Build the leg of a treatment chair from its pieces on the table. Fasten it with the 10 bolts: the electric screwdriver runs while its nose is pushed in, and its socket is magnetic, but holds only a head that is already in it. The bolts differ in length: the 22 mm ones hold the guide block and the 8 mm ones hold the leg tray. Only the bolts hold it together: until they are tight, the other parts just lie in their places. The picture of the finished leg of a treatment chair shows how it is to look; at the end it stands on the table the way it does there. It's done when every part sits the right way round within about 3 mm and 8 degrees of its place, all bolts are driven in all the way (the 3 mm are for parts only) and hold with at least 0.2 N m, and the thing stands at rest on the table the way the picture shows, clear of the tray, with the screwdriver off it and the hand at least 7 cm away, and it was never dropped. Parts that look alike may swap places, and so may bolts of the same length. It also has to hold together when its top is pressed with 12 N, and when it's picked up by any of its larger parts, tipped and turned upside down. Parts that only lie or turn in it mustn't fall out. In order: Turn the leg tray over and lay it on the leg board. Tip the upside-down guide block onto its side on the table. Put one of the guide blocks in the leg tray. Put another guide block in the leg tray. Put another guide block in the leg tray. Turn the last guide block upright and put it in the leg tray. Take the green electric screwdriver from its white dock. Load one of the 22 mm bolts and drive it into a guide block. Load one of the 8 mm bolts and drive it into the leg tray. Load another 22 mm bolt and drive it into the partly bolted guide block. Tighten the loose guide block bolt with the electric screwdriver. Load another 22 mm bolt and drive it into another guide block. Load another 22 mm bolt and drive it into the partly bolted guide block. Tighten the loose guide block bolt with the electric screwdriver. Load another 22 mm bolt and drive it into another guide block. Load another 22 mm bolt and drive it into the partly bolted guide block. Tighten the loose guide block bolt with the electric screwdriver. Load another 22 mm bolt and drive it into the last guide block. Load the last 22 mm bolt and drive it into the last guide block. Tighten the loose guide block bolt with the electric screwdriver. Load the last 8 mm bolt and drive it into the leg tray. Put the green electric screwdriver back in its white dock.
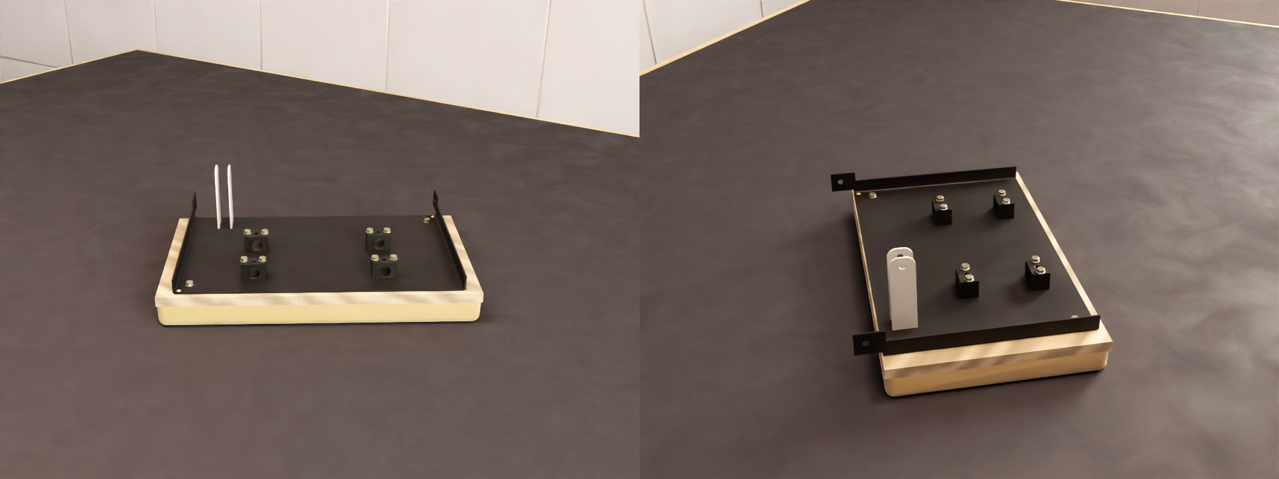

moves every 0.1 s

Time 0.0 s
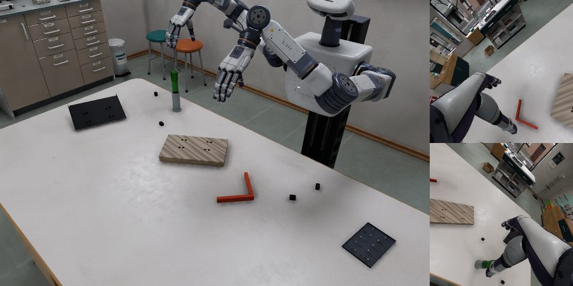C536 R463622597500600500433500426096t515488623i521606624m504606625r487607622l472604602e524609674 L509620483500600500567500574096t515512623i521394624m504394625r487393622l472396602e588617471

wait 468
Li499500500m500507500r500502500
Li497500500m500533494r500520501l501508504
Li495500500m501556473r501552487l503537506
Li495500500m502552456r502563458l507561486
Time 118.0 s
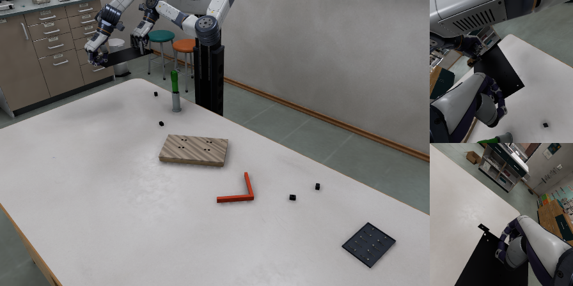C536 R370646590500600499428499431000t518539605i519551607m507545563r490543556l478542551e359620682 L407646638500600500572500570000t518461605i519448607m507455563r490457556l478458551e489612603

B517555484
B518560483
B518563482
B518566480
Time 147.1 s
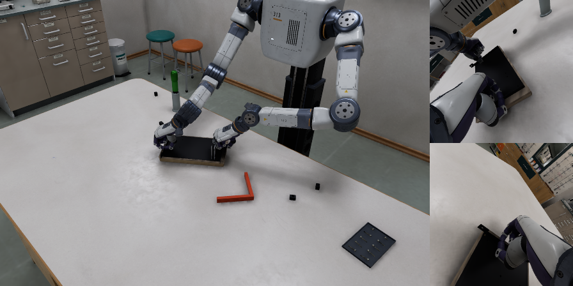C536 R445709522496600506401495513000t518540606i520549607m507545563r490543556l478542551e496661596 L505709524496600507599504487000t518459606i519450607m507455563r489457555l479458551e607648489

L500502501
R500503502
R499503502
R499503501 L499501500
hold
hold
L500501500
R500503501
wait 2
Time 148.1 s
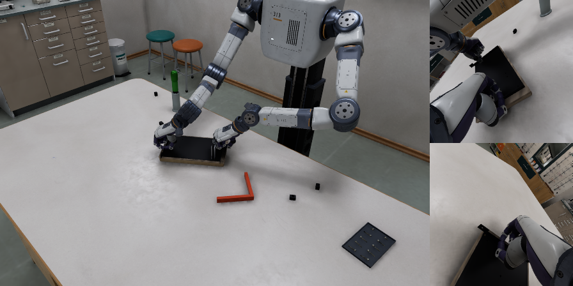C536 R445709522496600506401495513000t518540606i520549607m507545563r490543556l478542551e496661596 L505709524497600507599504487000t518459606i519450607m507455563r489457555l479458551e607648489

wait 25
R500504501t502513492i503488492 L500502500t502487491i503512491
Rt500506497i501494497 Lt500494497i501506497
Rt500499500i500501500 Lt500501500i500499500
Rt500497500i500503501 Lt500503500i500498501
Rt500495500i499505501 Lt500505500i499495500
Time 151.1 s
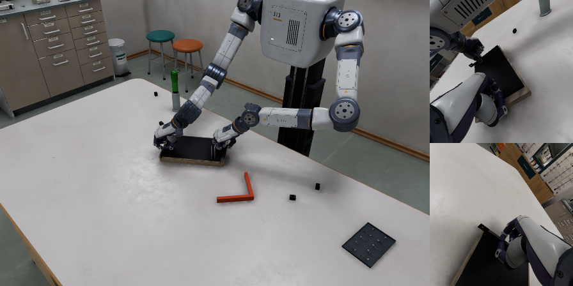C536 R445710522496600506401495513000t518539605i520551607m507545563r490543556l478542551e496661596 L505710524497600507599504487000t518461606i519449607m507455563r489457555l479458551e607648489

Rt500487502i498514501m500499504r500498503l500499503 Lt500512501i498485500m500501504r500501502l500501501
Rt500485502i498513500m500498507r500499505l501498505 Lt500508500i498487500m500501506r500502506l500502505
Rt499485503i498511500m499498508r500499505l501498507 Li499492500m499500507r500501504l500502504
Rt499489501i499504500m499500506r500499506 Lm499500506r501502507l500501505
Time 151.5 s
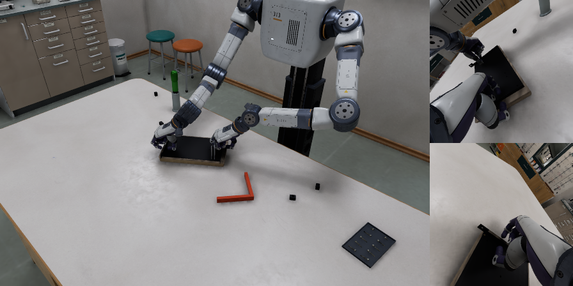C536 R445710522496600506401495513011t518527606i518564608m507543569r490542560l479540555e496661596 L505710524497600507599504487009t518470606i518436607m507456568r489459560l479460554e607648489

Ri500501500m499501504r500499505l500499504 Lm500500505r501501505l500501505
Ri500499500m500501503r500499504l500500502 Lm500500502r500501505
Rt500497501 Lm500500502
Rt500499501r500499501 Lm500500502
hold
Rt500500501
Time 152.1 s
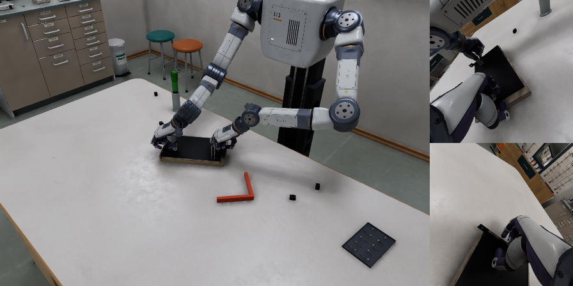C536 R444710522496600506401495513016t517523606i518565608m506544574r490540565l479539559e496661596 L505710524497600507599504487009t518470606i518436607m506457574r490460566l479461559e607648489

Rt500501501
Rt500502501
hold
Rt500502500
Rt500502500
hold
hold
hold
hold
Rt501500501
hold
Rt501500502
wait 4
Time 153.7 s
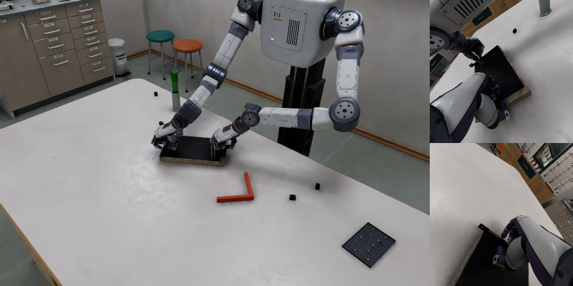C536 R445710522496600506401495513012t517527606i518565608m506544574r490540566l479539559e496661596 L505710524497600507599504487009t518470606i518436607m506456574r490460566l479461559e607648489

Rt500499501
hold
hold
hold
Rt501498501
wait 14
Rt500499501
hold
hold
hold
R500500501t501500502 L500497500
R500496501 L500493500
R500487501 L500485499
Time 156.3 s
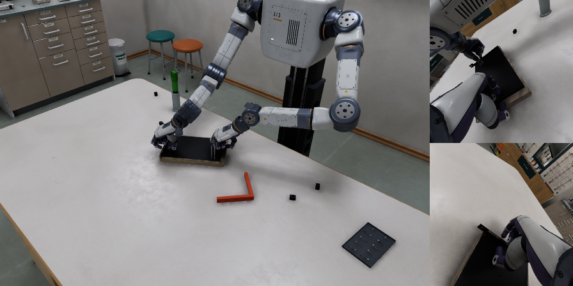C536 R445709523496600506401496513012t518527607i518565608m506544574r490540566l479539559e496661597 L505709524497600507599504487009t518470606i518436607m506456574r490460566l479461559e607648489

R500477500t500501500 L500477499
R500466500t500503499 L500466499
R500457499 L500457500
R500459499 L500459501
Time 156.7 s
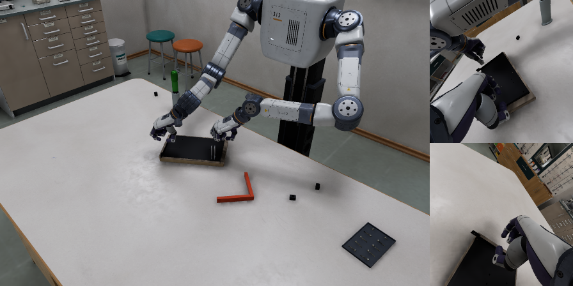C536 R445699523496600506401495513011t518528608i518565608m506544574r490540566l479539559e494659597 L505699523496600507599504487009t518470606i518436607m506456574r490460566l479461559e608644486

R500467500t499501499 L499466500
R500480501 L500480500
hold
R499498500 L500499500
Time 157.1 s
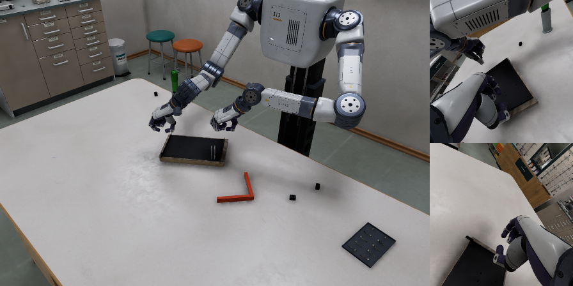C536 R445688523496600506401495513009t517530606i518565608m506544574r490540566l479539559e492658596 L505687524497600506599504487009t518470606i518436607m506456574r490460566l479461559e607640484

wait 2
L500500500
Lt500501501i500499502
Lt500506508i498492510
Lt500520517i497477517
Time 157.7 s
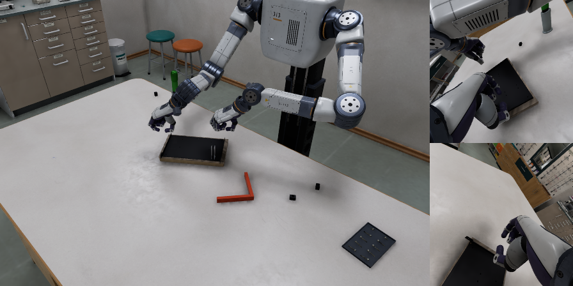C536 R444688523496600506401495513009t517530606i518565608m506544574r490540566l479539559e492658595 L505687524497600507599504487011t518471608i517434611m506456574r490460566l479461559e607640484

Lt499534516i498469514
Lt500531510i500469506
Lt498524501
Lt498511498i501491498
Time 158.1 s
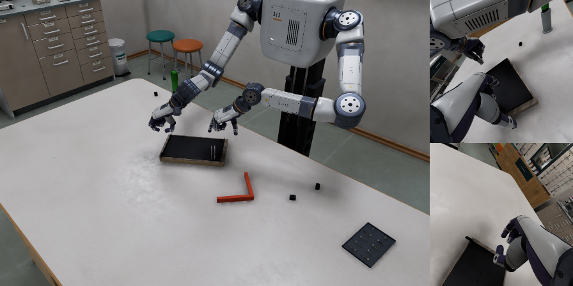C536 R444688523496600507401495513009t517530606i518565608m506544574r490540566l479539559e492658595 L505687524497600507599504487066t517507625i515396624m506456574r490460566l479461559e607640484

Li500498499
Lt499502499
hold
hold
hold
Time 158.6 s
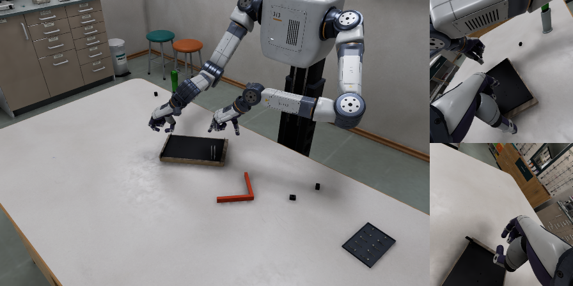C536 R444688523496600507401495513009t517530606i518565608m506544574r490540566l479539559e492658595 L505687524497600507599504487070t515512623i515398625m506456574r490460566l479461559e607640484

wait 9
R500496503500498500500 L499499499497501501500t500482501i500511500
R500487508500493499500 L497499498493502502500
R499474515499485499500e485501525 L495499496486505504500t500484501i500510500
R498462522499478498500 L493500494480507506500t500486500i500510499
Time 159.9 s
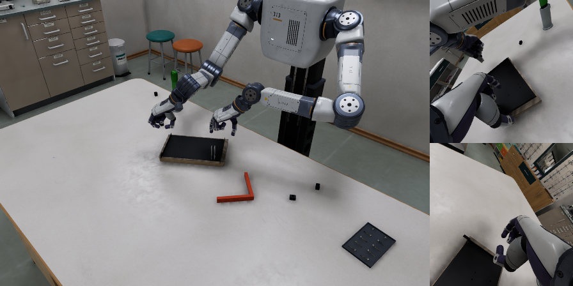C536 R444683525496600506400496504009t517530606i518565608m506544574r490540566l479539559e490658600 L504687522494600498598505483047t516495624i515409625m506456574r490460566l479461559e606640484

R497454527499474498500 L492500493475508507500t500485500i500512500
R497452528499472498500 L492500492473509507500t500486500i500512500
R498451527499472498500 L492500492472509507500t500491500i500512500e492500501
R498451527499472498500 L492501491472509508500t500492499i500510499m500500499
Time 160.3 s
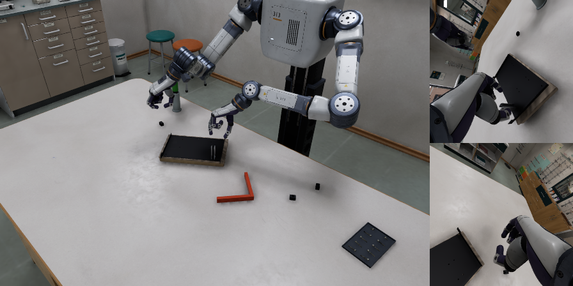C536 R444665536497600503405498468009t517530606i518565608m506544574r490540566l479539559e481656614 L501687518483592465595506469025t515480624i515423625m506456574r490460566l479461559e603640485

R497451528499472498500e475482531 L492501491473509508500t502476494i503526494m500500497r500499497l501499498
R496451529499471498500 L492501490473509507500t504461484i505538484r500500497
R495450529499472498500 L492502491476508506500t504466486i505533486m500500497l501499497
R496451528499472498500 L494503493481506505500t498519505i497482505m500500502r500500502l500500502
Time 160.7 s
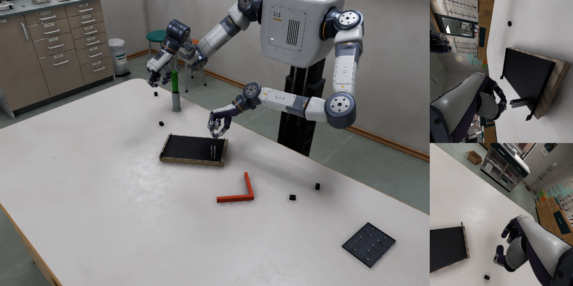C536 R443648545498600501421499439009t517530606i518565608m506544574r490540566l479539559e472649626 L497686514470575441591503458000t517457618i519448619m506456572r490460563l479460557e601641486

R497456524499475498500e481477518 L497502495488504504500i497481506l500500502
R498465519500480498500e482476518 L499500498494502502500
R498477512500487498500e486480515 Li499492502r500500501l500500501
R499489506
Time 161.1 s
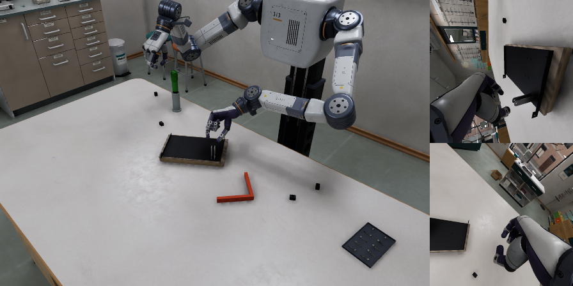C536 R442632554499600500443500418009t517530606i518565608m506544574r490540566l479539559e465640633 L496686512464564432588500453018t515477624i516430625m506456574r490459565l479460559e601642486

hold
R500500500500500500500
hold
hold
B500496493
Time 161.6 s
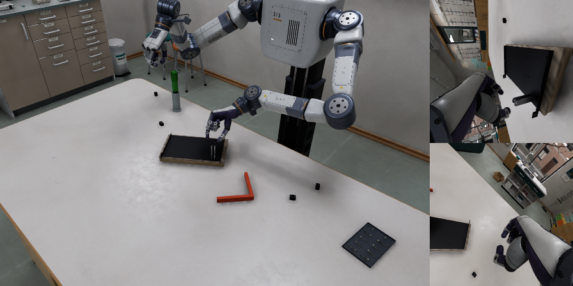C536 R442631555500600500446500416009t517530606i518565608m506544574r490540566l479539559e465640634 L496686512464564432588500453021t515478624i515429626m506456574r490460566l479461560e601642486

B500487480
R498501501 B500476464
B500467449
B502460437
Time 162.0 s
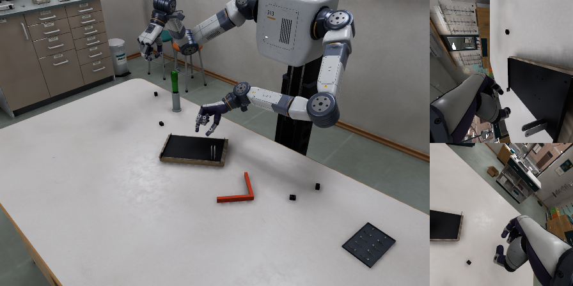C536 R432631575500600500438500421009t517530606i518565608m506544574r490540566l479539559e462640651 L481686527458564436584501445021t515478624i515429626m506456574r490460566l479461560e584642492

B505455431
B507454430
B509457432
B510463439
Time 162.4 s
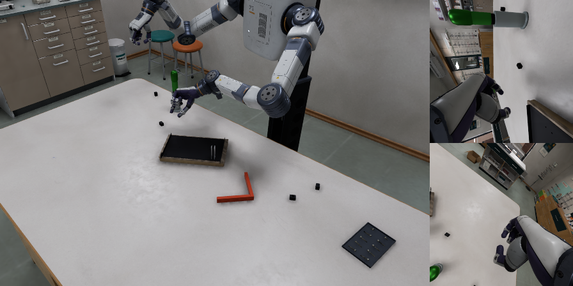C536 R414631615500600500425500434009t517530606i518565608m506544574r490540566l479539559e458640689 L454686559447564445572500431021t515478624i515429626m506456574r490460566l479461560e545642507

L501500499 B509470450
B507479465
B505489480
hold
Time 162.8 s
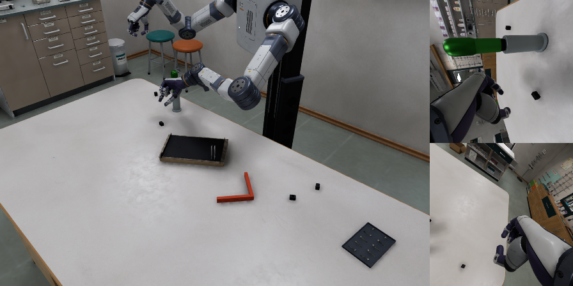C536 R405631646500600499416500445009t517530606i518565608m506544574r490540566l479539559e459640708 L437686585440564452562500422021t515478624i515429626m506456574r490460566l479461560e524642518

hold
hold
hold
hold
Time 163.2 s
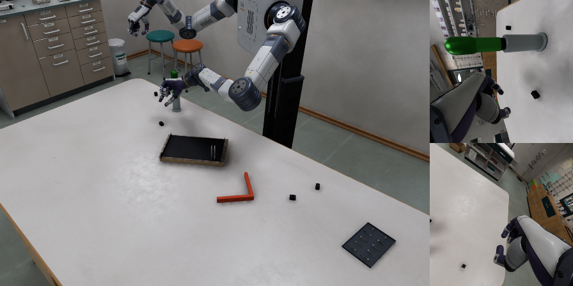C536 R406631644500600500416500445009t517530606i518565608m506544574r490540566l479539559e459640708 L438686583440564453562500422021t515478624i515429626m506456574r490460566l479461560e524642518

hold
hold
hold
hold
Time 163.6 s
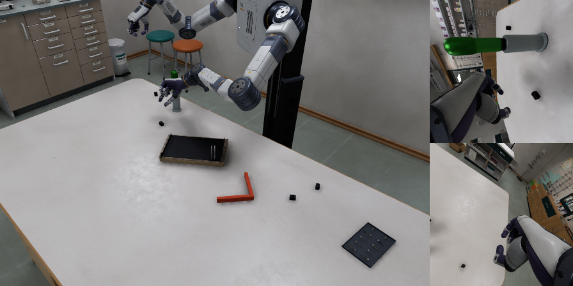C536 R406631645500600500416500445009t517530606i518565608m506544574r490540566l479539559e459640708 L438686584440564453562500422021t515478624i515429626m506456574r490460566l479461560e524642518

hold
hold
hold
hold
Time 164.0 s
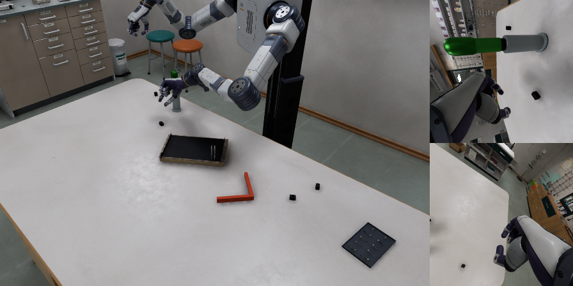C536 R406631645500600500416500445009t517530606i518565608m506544574r490540566l479539559e459640708 L438686584440564453562500422021t515478624i515429626m506456574r490460566l479461560e524642518

hold
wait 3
L500501499
L500509499
L500518499
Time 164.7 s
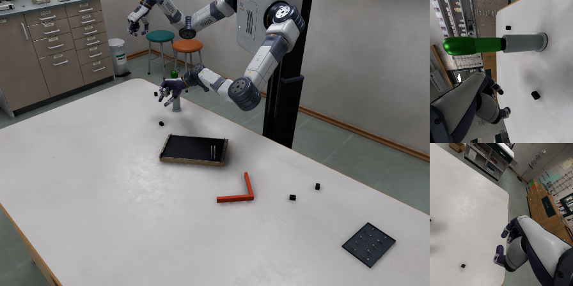C536 R406631645500600500416500445009t517530606i518565608m506544574r490540566l479539559e459640708 L438687584440564453562500422021t515478624i515429626m506456574r490460566l479461560e524643518

L500529500
L500534501
L500536501
L500532500
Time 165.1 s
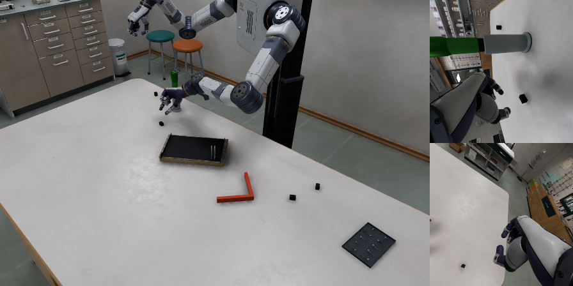C536 R406631645500600500416500445009t517530606i518565608m506544574r490540566l479539559e459640708 L437699584440564452562500422021t515478624i515429626m506456574r490460566l479461560e527648521

L500526500e503508507
L500518500
L500510501
hold
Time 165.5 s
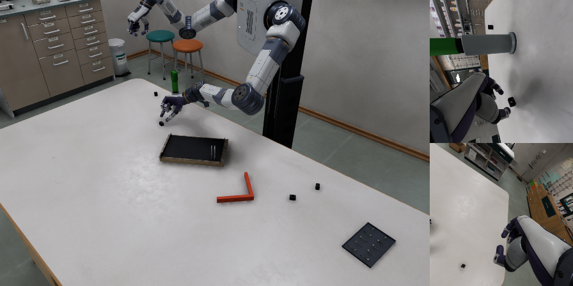C536 R406631645500600500416500445009t517530606i518565608m506544574r490540566l479539559e459640708 L437707584440564453562500422021t515478624i515429626m506456574r490460566l479461560e528651524

L500500500
hold
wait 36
L499502499
L498504498
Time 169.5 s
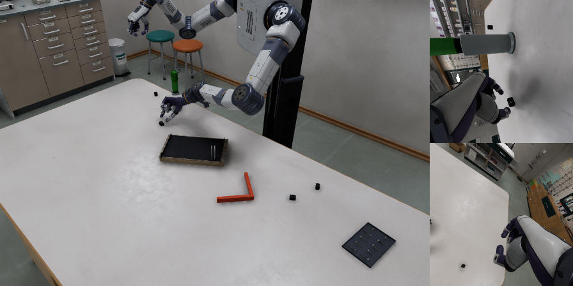C536 R406631645500600500416500445009t517530606i518565608m506544574r490540566l479539559e459640708 L437708583440564453562500422021t515478624i515429626m506456574r490460566l479461560e528651524

L496507496
L495509495
L494510494
L495509495500499500500t500499500i500501500
